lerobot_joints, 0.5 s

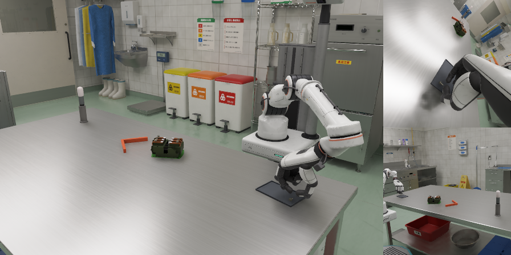R joints -42 59 44 -77 143 77, 578 354 24, -15 0 -99, -10 -99 1, 1, tips 24 50 155, 25 83 157, 9 62 105, -14 57 94, -30 56 84. Torso joints 353. Base. Camera 1534 720 598, -72 -62 -33, -65 76 -1
{"j1.pos": -41.7, "j2.pos": 58.6, "j3.pos": 43.5, "j4.pos": -77.1, "j5.pos": 143.4, "j6.pos": 76.7, "grip.pos": 1, "thumb_x.pos": 24.2, "thumb_y.pos": 50.0, "thumb_z.pos": 154.8, "index_x.pos": 25.4, "index_y.pos": 82.9, "index_z.pos": 157.2, "middle_x.pos": 9.1, "middle_y.pos": 61.6, "middle_z.pos": 105.0, "ring_x.pos": -14.1, "ring_y.pos": 57.0, "ring_z.pos": 93.6, "little_x.pos": -29.7, "little_y.pos": 55.9, "little_z.pos": 84.0, "t1.pos": 352.9, "forward.pos": 0.0, "left.pos": 0.0, "turn_left.pos": 0.0}

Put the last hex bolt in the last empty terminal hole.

{"j1.pos": -40.4, "j2.pos": 62.0, "j3.pos": 38.6, "j4.pos": -78.6, "j5.pos": 144.8, "j6.pos": 74.7, "grip.pos": 1, "thumb_x.pos": 24.3, "thumb_y.pos": 49.9, "thumb_z.pos": 154.7, "index_x.pos": 25.0, "index_y.pos": 82.9, "index_z.pos": 157.1, "middle_x.pos": 9.1, "middle_y.pos": 61.7, "middle_z.pos": 104.3, "ring_x.pos": -14.2, "ring_y.pos": 56.9, "ring_z.pos": 93.6, "little_x.pos": -29.7, "little_y.pos": 55.8, "little_z.pos": 84.1, "t1.pos": 352.9, "forward.pos": 0.0, "left.pos": -0.1, "turn_left.pos": 0.0}
